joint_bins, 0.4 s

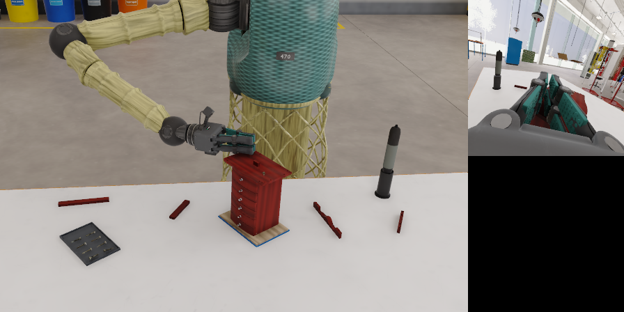R joints 72 69 78 125 45 -25 -156, 609 -105 221, 35 94 6, 94 -35 -5, 6. Torso joints 667. Base. Camera 1823 -93 854, -87 -4 -49, -6 100 3

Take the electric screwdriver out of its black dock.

128 128 128 128 128 128 128 48 128 128 128 128
